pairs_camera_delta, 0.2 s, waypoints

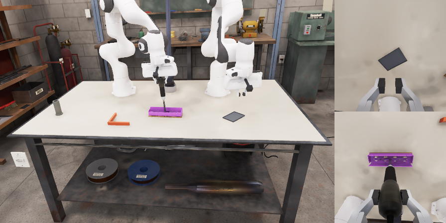R -36 -174 1420, 12 91 40, -97 2 23, 35. L 404 -96 1321, 5 90 44, -99 9 -7, 18. Camera 674, -5 -90 -43

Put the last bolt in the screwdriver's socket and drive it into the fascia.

R: position x=+14 y=+0 z=-2 rotation rx=+0.6 ry=-1.9 rz=+3.1 grip=-35 | L: position x=-1 y=+0 z=+0 rotation rx=+0.1 ry=-0.2 rz=+0.1
